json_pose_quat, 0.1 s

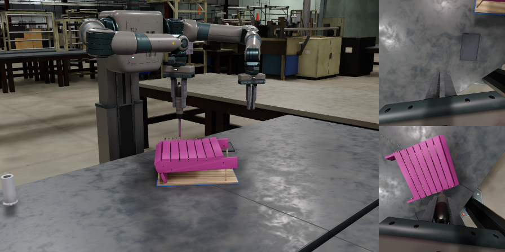R 497 -88 255, 0 0 -100, -92 -38 0, 30. L 505 379 180, 0 0 -100, -48 -88 0, 12. Base. Camera 1766 -1171 582, -72 65 -24, 67 74 -1
{"right": {"position": [0.497, -0.088, 0.255], "rotation": [0.000, -0.831, 0.556, 0.000], "gripper": 0.030}, "left": {"position": [0.505, 0.379, 0.180], "rotation": [0.002, 0.969, -0.246, 0.000], "gripper": 0.012}, "base": [0.000, 0.000, 0.000]}

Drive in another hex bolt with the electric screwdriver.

{"right": {"position": [0.495, -0.079, 0.265], "rotation": [0.003, -0.831, 0.557, 0.000], "gripper": 0.000}}
